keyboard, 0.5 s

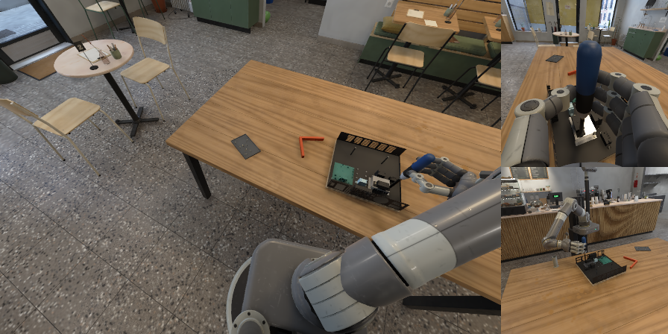R 605 586 380, -70 18 69, 70 -2 71, 25, tips 0 -24 176, 30 24 177, 0 25 177, -30 24 178. Base. Head 12 56. Camera 787, 0 83 56, 100 0 0

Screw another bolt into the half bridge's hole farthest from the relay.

> d1 f2 x15
